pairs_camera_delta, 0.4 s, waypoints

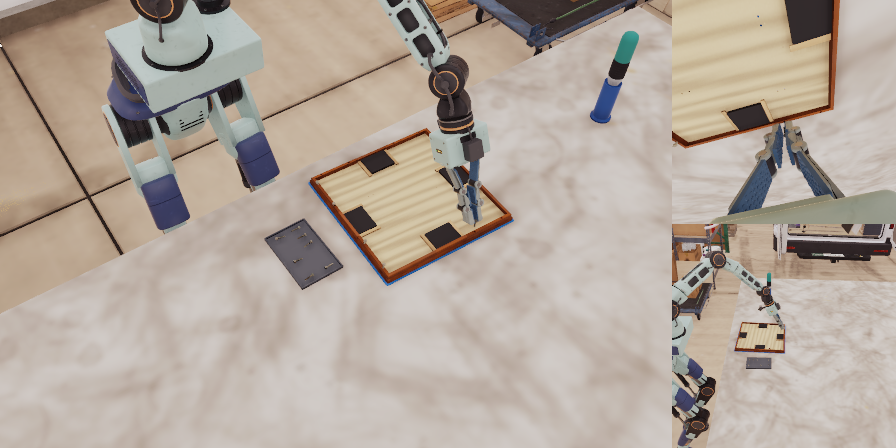R 270 -23 1349, 23 86 44, 87 -39 31, 6. Base. Camera 1099, -1 -63 -78

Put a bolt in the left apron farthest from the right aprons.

position x=+2 y=+8 z=+9 rotation rx=-0.3 ry=+0.2 rz=-0.4 grip=-1 | base forward=+0 left=+0 turn_left=+0.0
